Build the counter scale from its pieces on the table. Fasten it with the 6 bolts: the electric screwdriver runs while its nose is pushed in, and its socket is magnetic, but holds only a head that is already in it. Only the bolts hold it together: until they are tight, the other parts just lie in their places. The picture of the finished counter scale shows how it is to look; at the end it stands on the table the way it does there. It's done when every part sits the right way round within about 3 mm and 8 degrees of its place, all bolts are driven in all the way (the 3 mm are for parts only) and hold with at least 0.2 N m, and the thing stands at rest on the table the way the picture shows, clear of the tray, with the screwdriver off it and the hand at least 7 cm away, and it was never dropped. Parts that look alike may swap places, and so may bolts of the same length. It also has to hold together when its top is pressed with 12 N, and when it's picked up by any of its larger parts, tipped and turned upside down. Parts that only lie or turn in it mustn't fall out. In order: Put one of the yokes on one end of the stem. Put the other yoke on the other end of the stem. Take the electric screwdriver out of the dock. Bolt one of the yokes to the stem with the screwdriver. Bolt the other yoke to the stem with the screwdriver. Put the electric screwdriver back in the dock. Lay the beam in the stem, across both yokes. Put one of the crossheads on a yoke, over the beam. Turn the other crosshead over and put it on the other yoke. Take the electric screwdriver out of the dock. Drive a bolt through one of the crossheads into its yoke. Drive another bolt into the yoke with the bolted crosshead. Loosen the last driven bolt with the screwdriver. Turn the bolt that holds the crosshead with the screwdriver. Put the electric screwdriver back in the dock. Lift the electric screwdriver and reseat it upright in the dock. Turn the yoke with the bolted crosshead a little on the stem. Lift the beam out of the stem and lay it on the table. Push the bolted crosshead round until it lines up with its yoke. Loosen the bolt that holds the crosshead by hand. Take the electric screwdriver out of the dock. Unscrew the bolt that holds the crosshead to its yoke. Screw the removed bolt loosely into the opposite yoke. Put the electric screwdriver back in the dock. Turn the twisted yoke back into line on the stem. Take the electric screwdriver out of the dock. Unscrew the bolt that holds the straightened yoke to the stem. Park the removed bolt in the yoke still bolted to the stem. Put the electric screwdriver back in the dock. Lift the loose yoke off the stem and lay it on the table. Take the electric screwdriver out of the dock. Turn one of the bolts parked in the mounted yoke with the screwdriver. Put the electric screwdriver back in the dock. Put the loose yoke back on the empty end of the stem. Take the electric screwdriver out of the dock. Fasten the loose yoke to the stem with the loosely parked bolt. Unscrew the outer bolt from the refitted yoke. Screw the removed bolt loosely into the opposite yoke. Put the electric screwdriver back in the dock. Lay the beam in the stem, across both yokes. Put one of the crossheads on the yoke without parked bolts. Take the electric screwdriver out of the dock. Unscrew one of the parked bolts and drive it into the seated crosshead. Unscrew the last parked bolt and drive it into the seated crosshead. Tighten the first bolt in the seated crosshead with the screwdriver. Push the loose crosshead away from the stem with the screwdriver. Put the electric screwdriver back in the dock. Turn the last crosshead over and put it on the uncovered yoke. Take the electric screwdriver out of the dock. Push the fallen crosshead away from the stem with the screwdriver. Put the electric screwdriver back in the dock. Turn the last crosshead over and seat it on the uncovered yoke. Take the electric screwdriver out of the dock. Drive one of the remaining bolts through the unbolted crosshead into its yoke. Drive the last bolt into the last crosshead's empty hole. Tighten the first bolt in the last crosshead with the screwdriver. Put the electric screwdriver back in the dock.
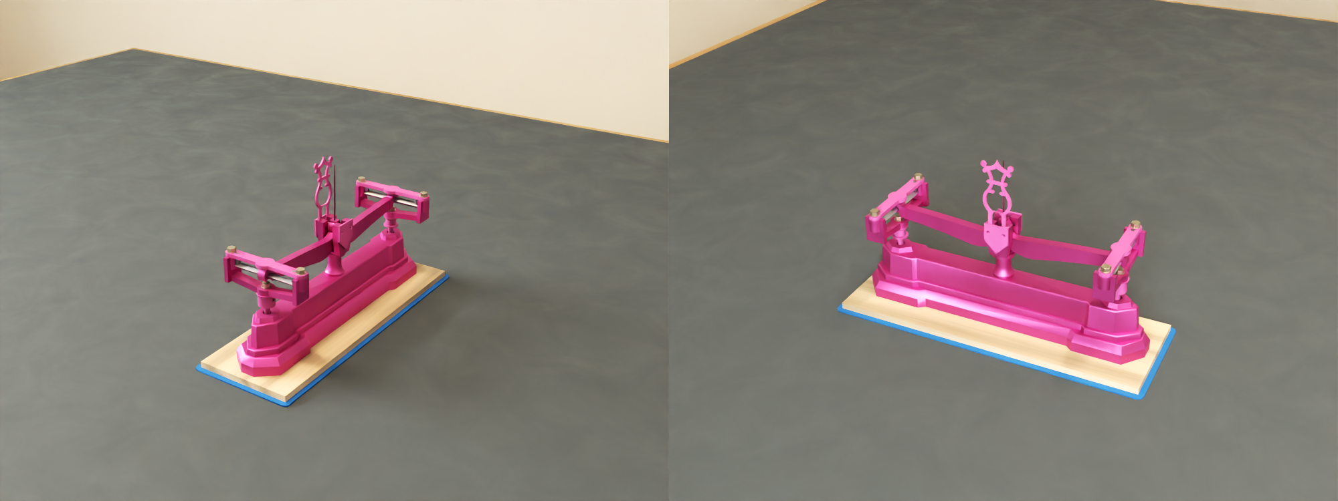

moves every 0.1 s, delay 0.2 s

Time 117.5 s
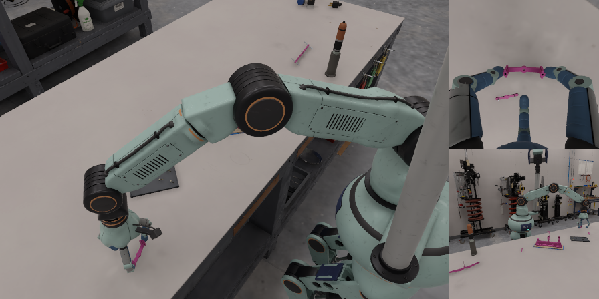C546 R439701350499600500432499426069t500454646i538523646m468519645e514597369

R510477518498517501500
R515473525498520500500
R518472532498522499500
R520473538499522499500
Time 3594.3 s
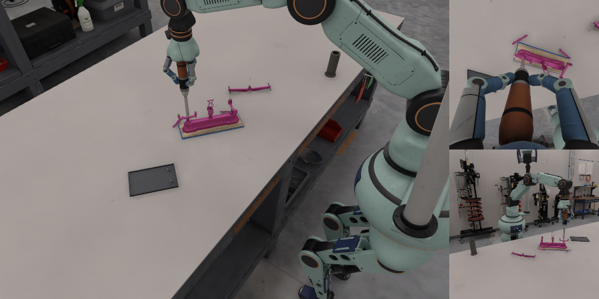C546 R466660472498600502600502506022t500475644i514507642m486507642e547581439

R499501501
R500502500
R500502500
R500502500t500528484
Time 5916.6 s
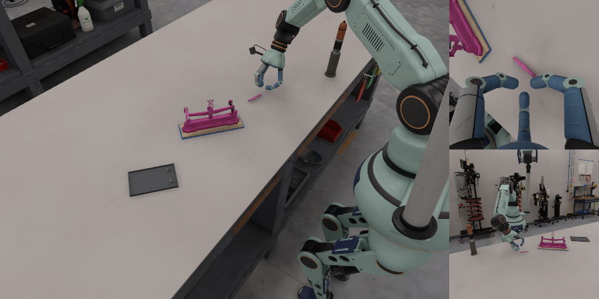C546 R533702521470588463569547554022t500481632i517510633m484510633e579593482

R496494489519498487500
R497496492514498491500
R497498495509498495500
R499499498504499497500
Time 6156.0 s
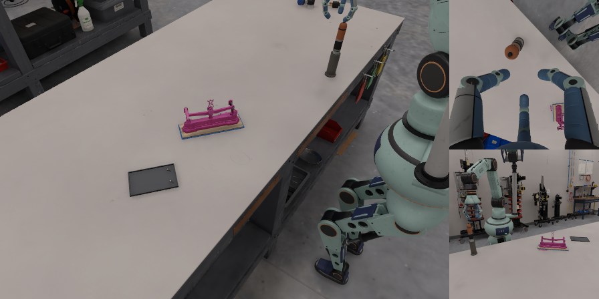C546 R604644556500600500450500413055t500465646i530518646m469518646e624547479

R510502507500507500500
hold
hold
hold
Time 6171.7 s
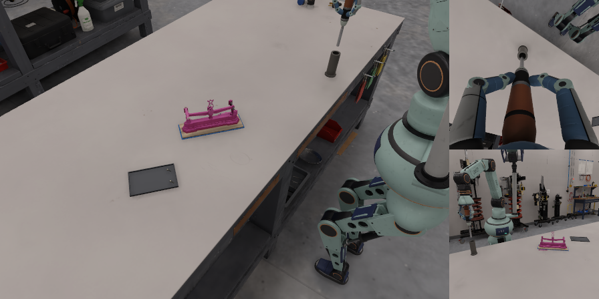C546 R608645560500600500441500419022t500475645i513508642m487508642e626548482

hold
hold
hold
hold
hold
hold
hold
Rm522481482
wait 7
R499499499i480480482
R494498496500499499500
R486497493499497499500
R475496488499494499500m521481482
R466497483499492499500
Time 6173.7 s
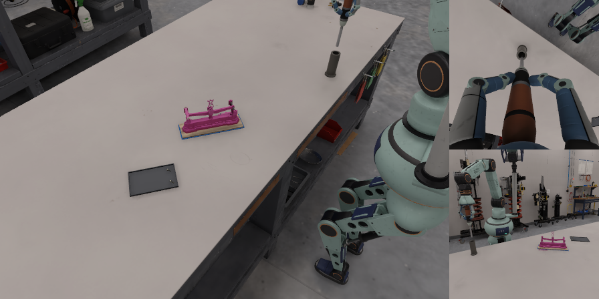C546 R605644558501600499442500418022t500475645i514508642m487508642e625548481

R458498479498490499500
R454500477498489500500
R453503476498488500500
R454505474497488500500
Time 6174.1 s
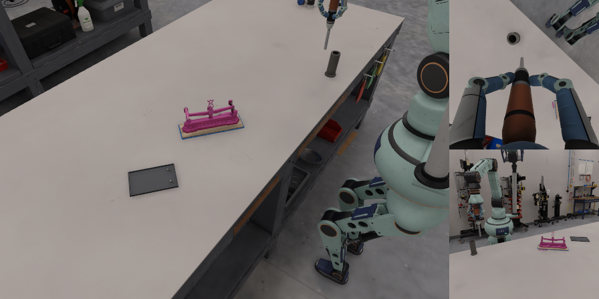C546 R588644549503600498455499411022t500475645i514508642m487508642e620547478

R454507473497488500500
R453508474498488500500
R452507475499489501500
R453507475499489501500
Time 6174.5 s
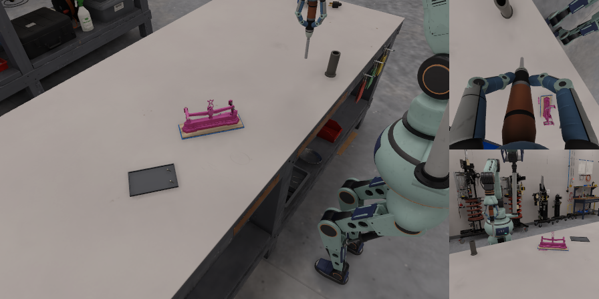C546 R567647537505600495473496404022t500475645i514508642m487508642e612550477

R453506475499489501500
R455507475499489501500
R456507475499489501500
R455508474499490501500
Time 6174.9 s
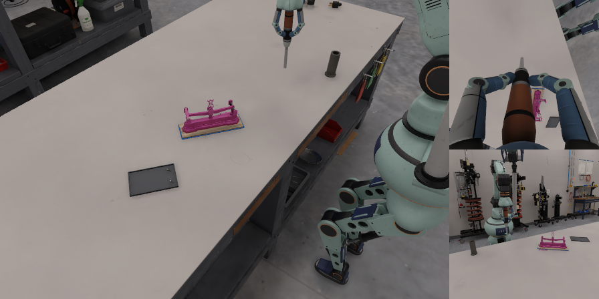C546 R547650526505600495489495401022t500475645i514508642m487508642e603554476

R455510474499491502500
R455510474500491502500
R455509474500491502500
R456509473500491502500
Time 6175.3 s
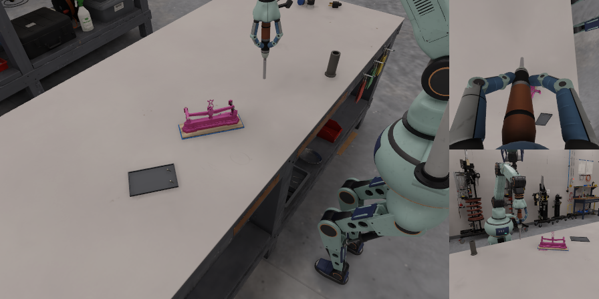C546 R527654514505600495504494400022t500475645i514508642m487508642e592560474

R456511473501491502500
R456512473501492502500
R457514474501493503500
R458516475501494503500
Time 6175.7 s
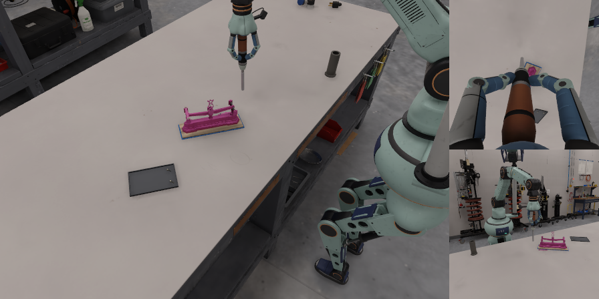C546 R507659502504600496518495402022t500475645i514508642m487508642e580569471

R463515477502495502500
R470512480502496501500
R479509486501497501500
R488506492i480481483
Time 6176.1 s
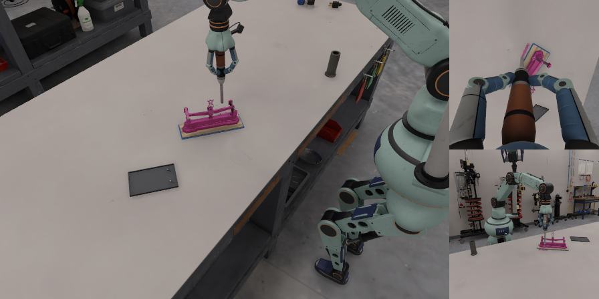C546 R491666492502600499526498403022t500475645i514508642m487508642e570581467

hold
R499500500
hold
hold
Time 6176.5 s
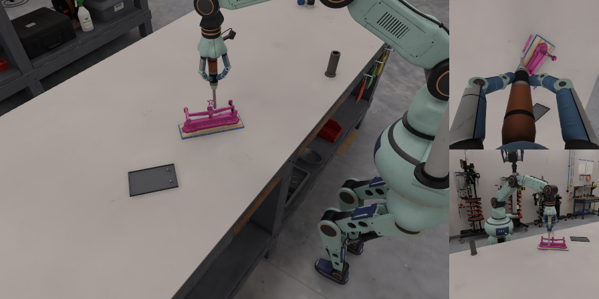C546 R488668490502600499527498404022t500475645i514508642m487508642e567584466

Rm520481482
hold
R501499500
hold
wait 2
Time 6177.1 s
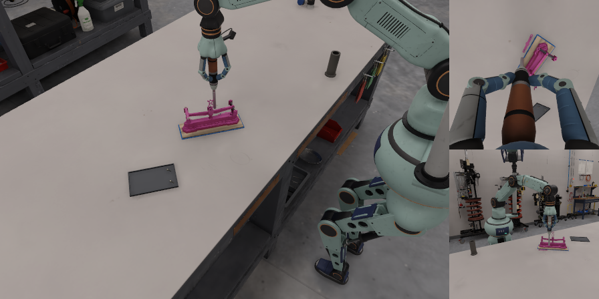C546 R488668490502600499527499404022t500475645i514508642m487508642e568583466

hold
hold
hold
hold
hold
hold
hold
Rm520480482
hold
hold
hold
Ri481480483
hold
hold
Rt500529484
hold
hold
Rt500530483
hold
hold
Rt500529484
hold
hold
Rt500530483
hold
Rt500530484m520480483
hold
hold
Rt500530483
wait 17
Ri481481484
hold
hold
Rm519480482
hold
hold
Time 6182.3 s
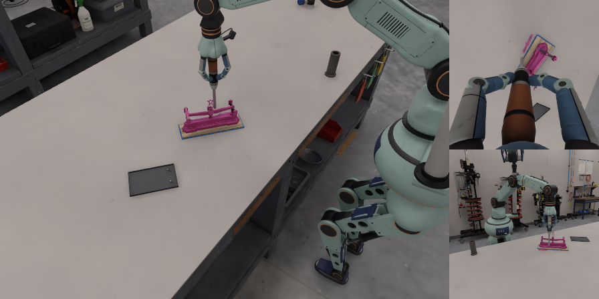C546 R488668490502600499527499404022t500475645i514508642m486508642e568583466

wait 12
Ri482480484
hold
hold
Rt500530484m519480483
R500501500
R500504500
R500508500
R500509500t500530483
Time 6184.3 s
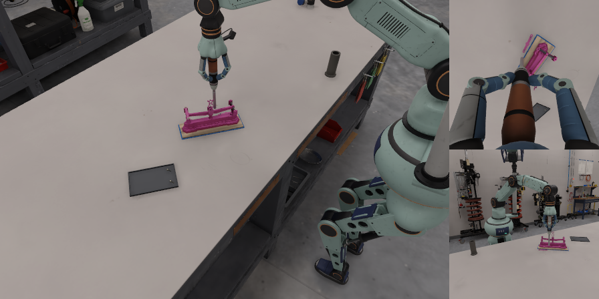C546 R488668490502600499527499404022t500475645i514508642m486508642e567584466

R501510500
R502511500
R501509500
R500507500i482481484
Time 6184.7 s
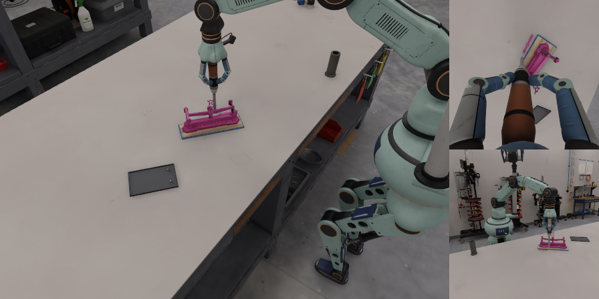C546 R488673490502600499527498404022t500475645i514508642m486508642e567585467

hold
hold
R501499500
hold
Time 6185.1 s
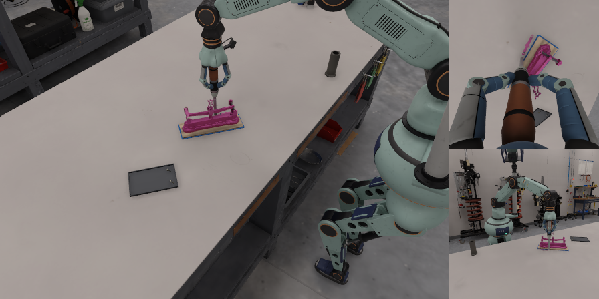C546 R488676490502600499527498404022t500475645i514508642m486508642e566586467

hold
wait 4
R500500499
R500501499
R500501500
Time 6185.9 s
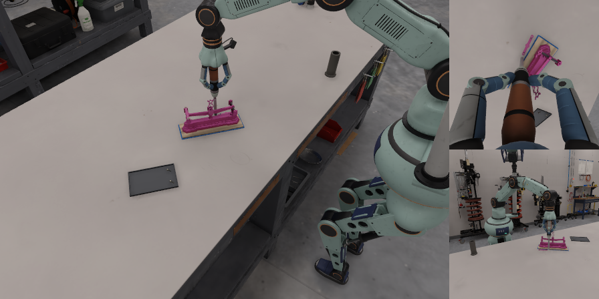C546 R488676490502600499527499404022t500475645i514508642m486508642e566586467

R500501500
R499501500
R499502499
hold
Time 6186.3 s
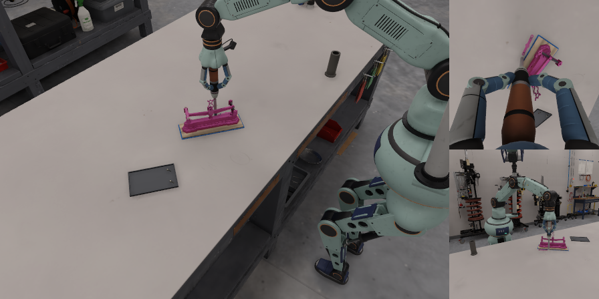C546 R488677490502600499527498404022t500475645i514508642m486508642e566586467

R500501500
R500501500
R500501500
R500499500
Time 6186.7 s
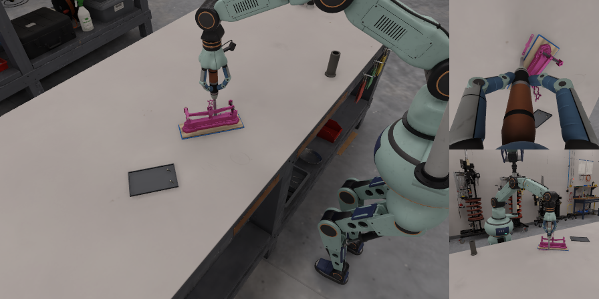C546 R488678489502600499527499404022t500475645i514508642m486508642e566587467

hold
hold
hold
hold
hold
hold
hold
hold
hold
hold
hold
hold
hold
hold
Rm519479483
hold
Ri483481485
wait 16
R501499500
R502499500
R503499501
R504499501
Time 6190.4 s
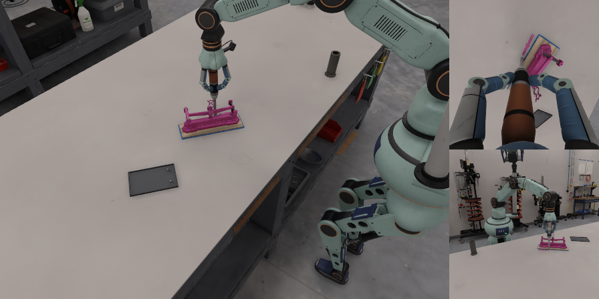C546 R488678489502600499527498404022t500475645i514508642m486507642e566587467

R505500501
R505500501i483480485
R506499501
R506499502t500530484
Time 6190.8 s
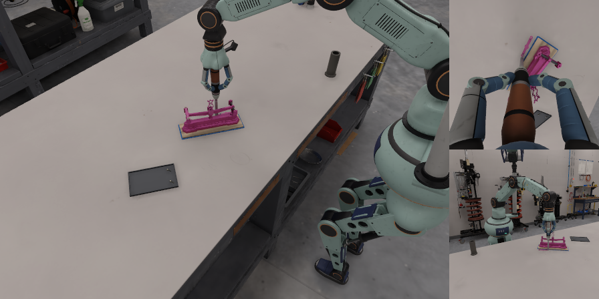C546 R489678490501600499527499404022t500475645i514508642m486507642e567585467

R505499502
R505499501
R506499501
R506499501
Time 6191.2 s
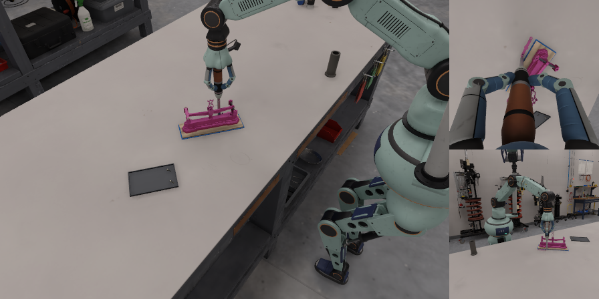C546 R492678491501600499527499404022t500474646i514507642m486507642e569582467

R505499501
R505499501
R505499501
R505499501
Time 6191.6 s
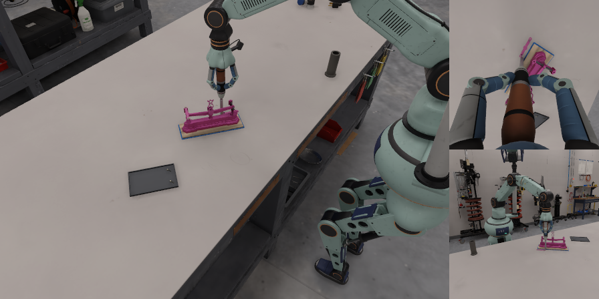C546 R494678491501600499527499404022t500474646i514507642m486507642e570580468

R506499502
R506499502
R505499501
R504499501
